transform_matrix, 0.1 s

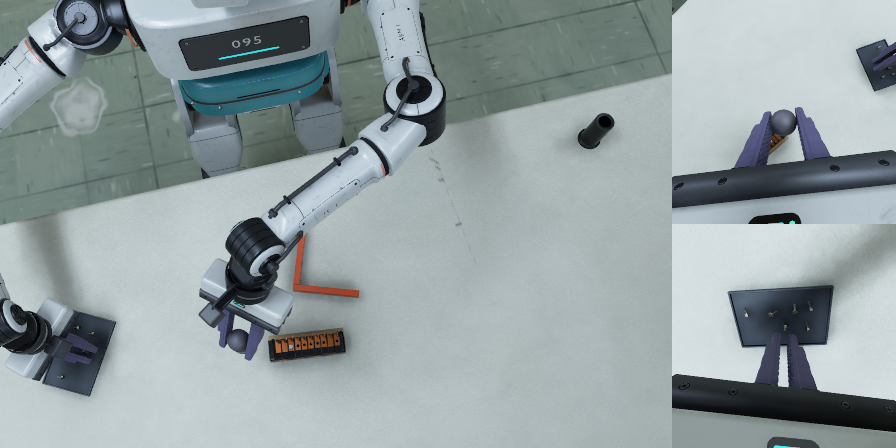R 517 -424 34, 11 14 -98, -77 63 0, 11. L 591 -116 230, 34 -28 -90, -63 -78 0, 35. Base. Camera 727 7 1278, -27 7 -96, 22 97 1
right matrix: -0.624 -0.774 0.112 0.517 -0.761 0.634 0.140 -0.424 -0.180 0.002 -0.984 0.034; gripper: 0.011
left matrix: 0.696 -0.630 0.344 0.591 -0.566 -0.776 -0.277 -0.116 0.442 -0.002 -0.897 0.230; gripper: 0.035
base: 0.000 0.000 0.000

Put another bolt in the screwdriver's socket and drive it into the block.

right matrix: -0.620 -0.777 0.111 0.515 -0.764 0.630 0.140 -0.426 -0.179 0.002 -0.984 0.026
left matrix: 0.696 -0.630 0.345 0.591 -0.566 -0.777 -0.277 -0.116 0.443 -0.002 -0.897 0.231; gripper: 0.026
